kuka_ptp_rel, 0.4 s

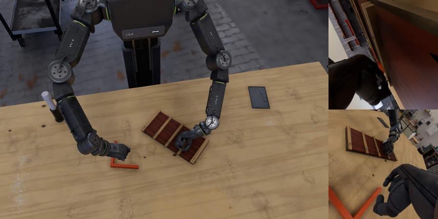R joints 72 33 -99 54 130 -58 -88, 575 -182 103, -1 0 -100, 0 100 0, 12, tips 14 22 90, 14 56 92, 5 36 62, -8 34 55, -18 33 50. L joints 38 28 -65 52 -37 46 -7, 568 95 28, 76 -50 -42, 57 82 5, 0, tips 15 -32 90, 16 -44 92, 5 -37 59, -8 -34 52, -18 -33 47. Torso joints 791. Base. Camera 1079 -84 1200, -54 10 -84, 18 98 1

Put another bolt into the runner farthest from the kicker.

L: GRIP(4.2)
L: SET_thumb({thumb_x -0.1, thumb_y 4.8, thumb_z 0.1})
L: SET_index({index_x -1.0, index_y -7.3, index_z 0.0})
L: SET_middle({middle_x 0.1, middle_y 0.0, middle_z 2.5})
L: SET_ring({ring_x 0.1, ring_y 0.6, ring_z 2.5})
L: SET_little({little_x -0.2, little_y 0.0, little_z 2.5})
